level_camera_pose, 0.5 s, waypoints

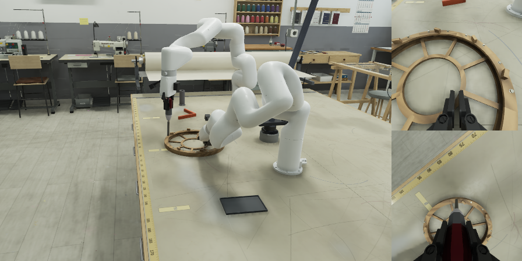R -130 451 1555, -2 100 1, 38 0 93, 32. L 69 611 1463, -15 70 70, 98 1 20, 7. Camera 645, 1 35 93, 100 -2 0
R468613639498600501538500593032 L517653616485570570598501520007

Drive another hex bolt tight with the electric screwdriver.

R468614639498600501538500593000 L517654616485571569598500521008
